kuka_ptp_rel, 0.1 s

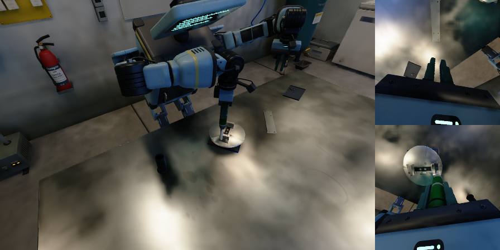R joints 142 14 -96 95 109 -89 33, 471 -12 209, 1 -2 -100, 72 -69 2, 29. L joints 153 73 -95 116 -70 108 -10, 408 371 267, 0 0 -100, -83 -56 0, 13. Torso joints 335. Base. Camera 894 -411 674, -65 35 -68, 52 85 -5

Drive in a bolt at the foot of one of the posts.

R: GRIP(0.4)
